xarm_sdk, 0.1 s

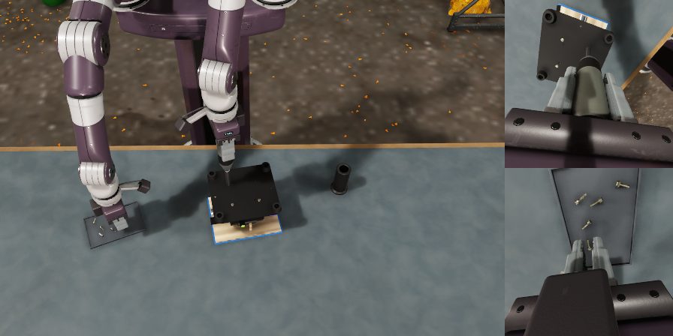R 523 -220 33, 0 0 -100, -91 -41 0, 14. L 467 62 260, -2 1 -100, -95 -31 1, 36. Base. Camera 1145 117 1101, -59 1 -81, 2 100 -1
right.set_servo_cartesian([523.2, -220.3, 33.3, -179.8, 0.0, -65.8])
right.set_gripper_position(126)
left.set_servo_cartesian([467.4, 62.3, 260.2, 179.3, 0.8, -72.2])
left.set_gripper_position(323)
base.move(0.0, 0.0, 0.0)

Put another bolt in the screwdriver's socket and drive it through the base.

right.set_servo_cartesian([524.1, -219.8, 28.1, -179.9, 0.1, -65.3])
right.set_gripper_position(90)
left.set_servo_cartesian([467.4, 62.8, 256.4, 179.5, 0.9, -72.3])
left.set_gripper_position(234)
base.move(0.0, 0.1, 0.0)
